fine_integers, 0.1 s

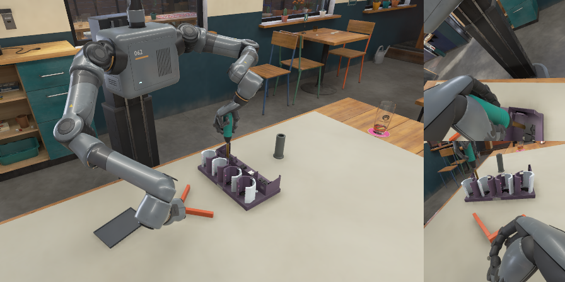R 472 -292 66, -70 5 -71, 31 92 -24, 0, tips 18 38 107, 24 50 109, 6 44 68, -13 41 60. L 407 121 168, 13 -1 -99, 86 50 11, 28, tips 17 -26 123, 26 -70 124, 6 -70 124, -14 -43 56. Base. Camera 1042 -695 731, -57 64 -51, 75 66 -1
47170,-29214,6555,-5000,-23152,1368,0,1760,3840,10695,2414,4952,10870,560,4373,6752,-1334,4128,6005,40651,12100,16823,15150,26184,858,2757,1703,-2586,12340,2566,-7035,12445,560,-6951,12376,-1356,-4277,5627,0,0,0

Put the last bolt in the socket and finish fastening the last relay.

49839,-27926,7204,-6841,-21663,920,0,1856,4100,10581,2418,4692,10675,560,4371,6807,-1321,4132,5996,40726,12132,16429,15157,26218,825,1244,1926,-5196,11445,2667,-5754,12149,460,-5758,11908,-1336,-4206,5695,6,-3,4
